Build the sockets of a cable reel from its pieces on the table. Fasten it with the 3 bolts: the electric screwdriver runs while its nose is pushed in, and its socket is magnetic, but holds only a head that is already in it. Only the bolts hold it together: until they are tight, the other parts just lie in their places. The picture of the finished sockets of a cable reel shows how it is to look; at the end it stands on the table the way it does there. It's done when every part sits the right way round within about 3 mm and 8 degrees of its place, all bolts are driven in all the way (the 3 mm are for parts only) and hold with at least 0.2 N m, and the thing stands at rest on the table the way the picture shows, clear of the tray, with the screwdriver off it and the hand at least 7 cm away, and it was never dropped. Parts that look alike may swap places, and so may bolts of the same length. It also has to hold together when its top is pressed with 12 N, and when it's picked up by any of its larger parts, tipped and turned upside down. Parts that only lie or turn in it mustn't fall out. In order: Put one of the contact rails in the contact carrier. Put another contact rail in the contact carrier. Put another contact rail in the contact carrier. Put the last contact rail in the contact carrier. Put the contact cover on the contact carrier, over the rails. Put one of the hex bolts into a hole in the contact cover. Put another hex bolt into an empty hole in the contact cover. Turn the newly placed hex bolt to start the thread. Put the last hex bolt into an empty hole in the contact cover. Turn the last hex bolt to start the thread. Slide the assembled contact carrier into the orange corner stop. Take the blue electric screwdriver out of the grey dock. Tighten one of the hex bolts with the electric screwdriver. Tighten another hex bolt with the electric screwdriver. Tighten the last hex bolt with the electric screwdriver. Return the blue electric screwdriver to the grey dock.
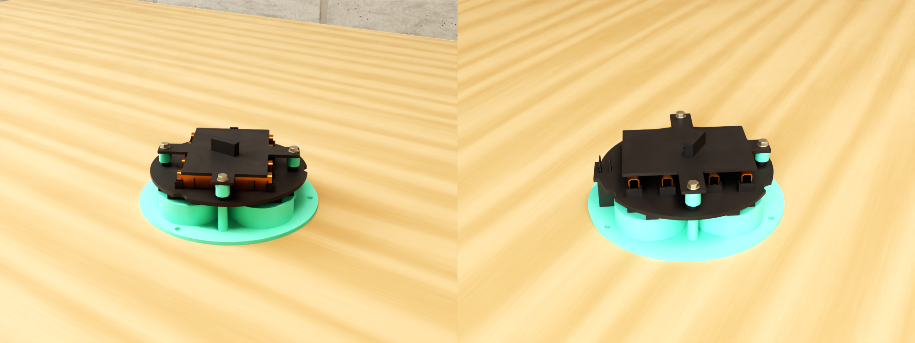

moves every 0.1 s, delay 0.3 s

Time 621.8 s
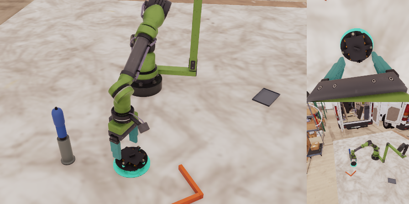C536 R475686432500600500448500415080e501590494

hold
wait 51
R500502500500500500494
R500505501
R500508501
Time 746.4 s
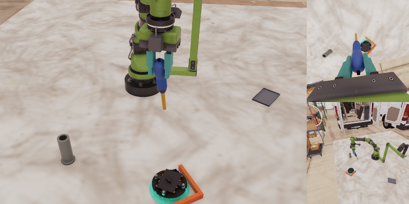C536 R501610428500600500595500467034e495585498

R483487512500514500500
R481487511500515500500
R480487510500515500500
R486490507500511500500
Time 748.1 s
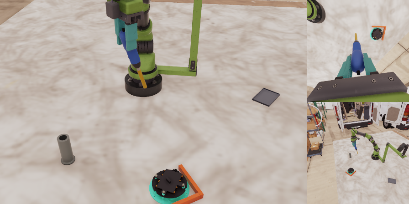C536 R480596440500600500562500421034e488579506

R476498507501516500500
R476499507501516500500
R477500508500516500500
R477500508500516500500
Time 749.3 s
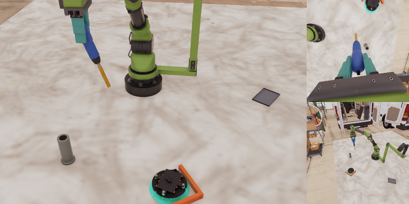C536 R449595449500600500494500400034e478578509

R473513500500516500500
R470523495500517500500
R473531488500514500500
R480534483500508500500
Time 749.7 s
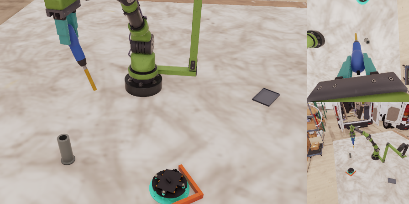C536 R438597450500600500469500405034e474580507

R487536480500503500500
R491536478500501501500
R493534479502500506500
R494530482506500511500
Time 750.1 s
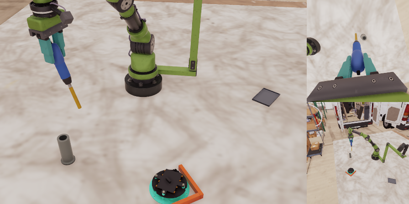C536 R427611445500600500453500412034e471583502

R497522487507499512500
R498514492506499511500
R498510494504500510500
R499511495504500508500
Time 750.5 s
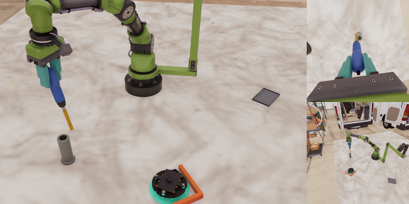C536 R424625437490599506452501412034e472588496

R500517497503500506500
R500524499
R501528500
R501528500
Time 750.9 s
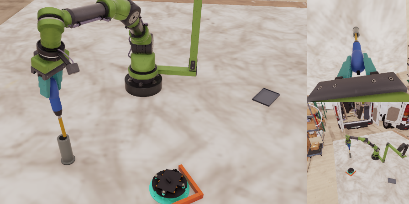C536 R423630434476596513452500412034e476591492

R501528500
R500528500
R500525500
R500521500
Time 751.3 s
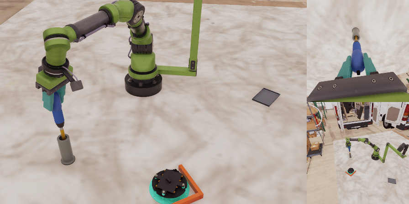C536 R424643434475596513452500412034e479590492

R501515500
R500510500
R500507500
R501505500
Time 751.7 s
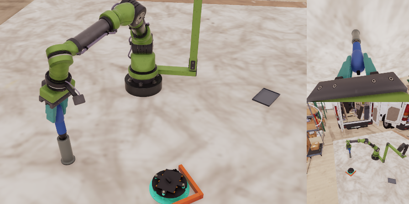C536 R424653434475596513452500412034e480591491

R501503500
hold
hold
hold
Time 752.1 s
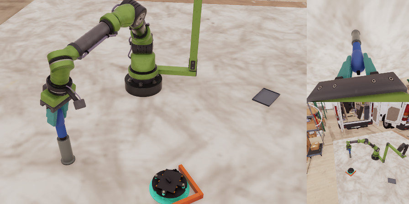C536 R423656434474596513452500412034e481591491

Re491497504
R501501499500500499539
hold
hold
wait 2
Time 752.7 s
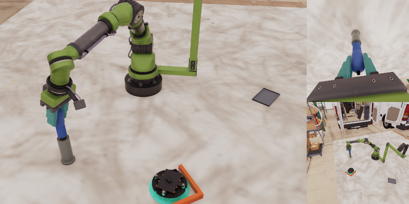C536 R423656434474596514452500412034e479591492

R500500501
hold
hold
R501500499
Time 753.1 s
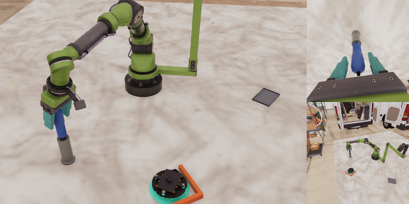C536 R424656434475596514452500412068e479591492

R505499497
R511498494
R519497490
R525496487
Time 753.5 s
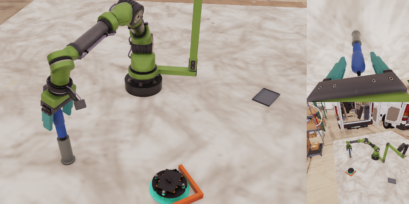C536 R424656434475596513452500412073e479591492

R531493484
R533490482
R530489484
R524489488
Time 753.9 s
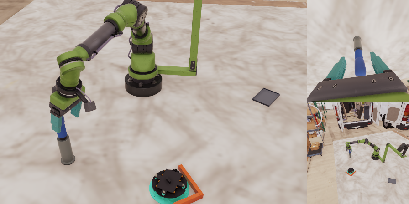C536 R433655429475596513452500412073e482591491

R517491491
R512494493
R506497496
hold
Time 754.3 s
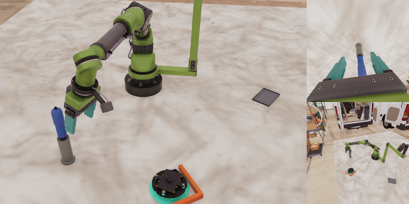C536 R445650423475596513452500412073e486594489

hold
hold
hold
hold
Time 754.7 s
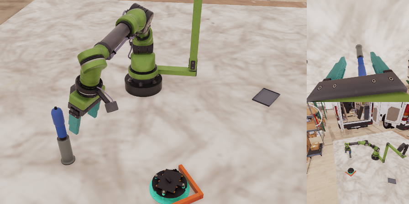C536 R447649422475596513452500412073e487595488

hold
hold
hold
hold
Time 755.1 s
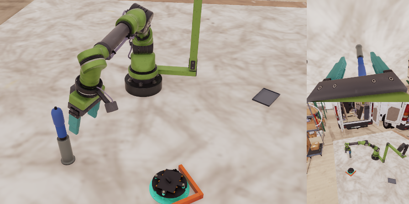C536 R447649422475596513452500412073e487595488

hold
hold
hold
hold
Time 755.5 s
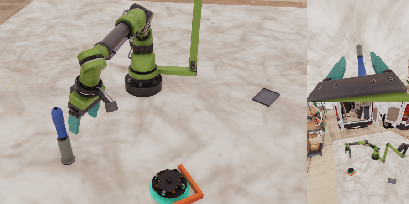C536 R447649422475596513452500412073e487595488

done
